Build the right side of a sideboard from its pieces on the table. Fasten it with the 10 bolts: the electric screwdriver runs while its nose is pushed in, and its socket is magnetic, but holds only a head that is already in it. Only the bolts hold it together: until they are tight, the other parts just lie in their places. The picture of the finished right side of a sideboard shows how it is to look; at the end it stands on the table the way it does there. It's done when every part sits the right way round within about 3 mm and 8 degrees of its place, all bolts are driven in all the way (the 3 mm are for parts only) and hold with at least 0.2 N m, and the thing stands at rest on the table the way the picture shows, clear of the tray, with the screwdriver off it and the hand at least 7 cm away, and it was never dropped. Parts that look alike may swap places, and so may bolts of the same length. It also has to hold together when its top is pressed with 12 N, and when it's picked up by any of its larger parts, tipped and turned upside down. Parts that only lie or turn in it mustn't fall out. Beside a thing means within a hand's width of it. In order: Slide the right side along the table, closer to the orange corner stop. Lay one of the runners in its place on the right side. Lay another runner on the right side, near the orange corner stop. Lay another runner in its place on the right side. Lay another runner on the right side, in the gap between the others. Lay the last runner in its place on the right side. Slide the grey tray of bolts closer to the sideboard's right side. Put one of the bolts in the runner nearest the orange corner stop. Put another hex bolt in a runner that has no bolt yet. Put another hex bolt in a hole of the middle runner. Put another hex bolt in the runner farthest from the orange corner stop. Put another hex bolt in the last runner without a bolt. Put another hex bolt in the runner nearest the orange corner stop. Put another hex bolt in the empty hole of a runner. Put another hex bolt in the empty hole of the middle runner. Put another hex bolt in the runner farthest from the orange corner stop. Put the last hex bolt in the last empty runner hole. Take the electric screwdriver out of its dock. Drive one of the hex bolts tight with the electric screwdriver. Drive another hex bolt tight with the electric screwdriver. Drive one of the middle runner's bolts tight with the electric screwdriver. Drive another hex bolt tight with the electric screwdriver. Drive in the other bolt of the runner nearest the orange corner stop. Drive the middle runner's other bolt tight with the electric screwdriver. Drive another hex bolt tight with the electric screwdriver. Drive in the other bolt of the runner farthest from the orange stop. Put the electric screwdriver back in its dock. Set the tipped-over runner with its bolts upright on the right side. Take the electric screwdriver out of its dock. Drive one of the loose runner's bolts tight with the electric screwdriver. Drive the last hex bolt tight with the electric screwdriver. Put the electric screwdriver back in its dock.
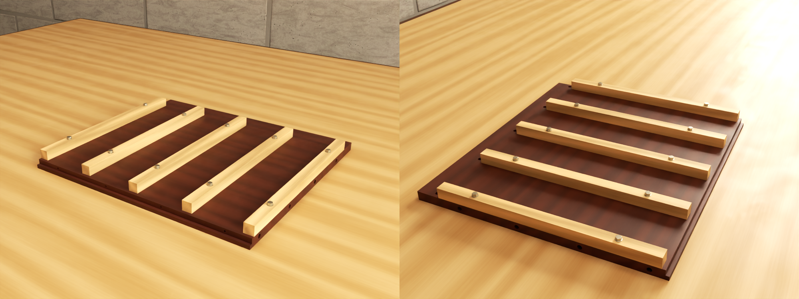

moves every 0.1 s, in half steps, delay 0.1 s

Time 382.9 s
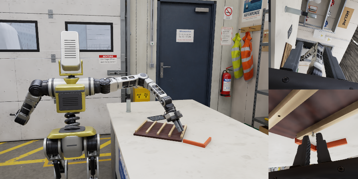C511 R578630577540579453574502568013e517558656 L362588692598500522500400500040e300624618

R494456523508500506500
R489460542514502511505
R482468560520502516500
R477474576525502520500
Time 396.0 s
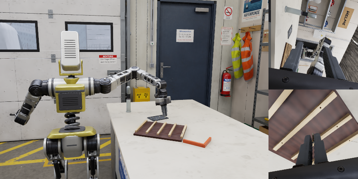C511 R556617612516598485576498566006e502547673 L362588692598500522500400500040e300624618

R513510418472498477500
R513510420472498477500
R511514429475498480500
R508522439478498482500
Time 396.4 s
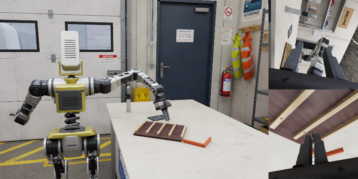C511 R559619594532588465574499567006e505551672 L362588692598500522500400500040e300624618

R505526455484500487500
R503528471489500491500
R501524486
R500518497
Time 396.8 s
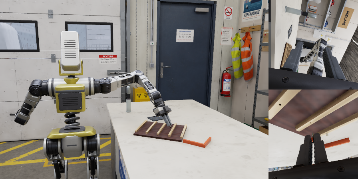C511 R560625583541579455574500568006e508554668 L362588692598500522500400500040e300624618

R500512503
hold
R500500500
hold
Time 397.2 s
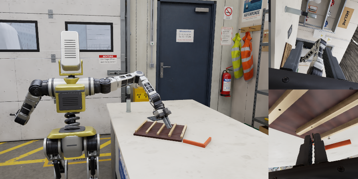C511 R560628583541579454574501568006e509555667 L362588692598500522500400500040e300624618

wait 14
R500502500
R500506500
R501508498
R501510498
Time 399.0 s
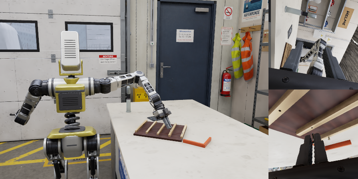C511 R560628583541579454574500568006e509555667 L362588692598500522500400500040e300624618

R500512500
R502510501
R500508500
hold
